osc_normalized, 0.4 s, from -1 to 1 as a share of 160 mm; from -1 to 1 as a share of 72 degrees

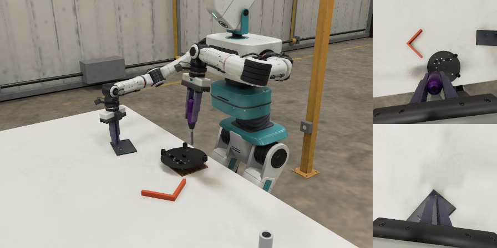R 549 -309 15, 0 1 -100, -92 -40 0, 11. L 370 99 234, 17 1 -98, 4 -100 0, 33. Base. Camera 1081 1237 751, -48 -79 -38, -85 52 -2

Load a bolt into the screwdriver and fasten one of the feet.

[0.000, 0.000, 0.000, 0.000, 0.000, 0.000, 1.00, 0.000, 0.000, 0.000, 0.000, 0.000, 0.000, 0.64, 0.000, 0.000, 0.000]
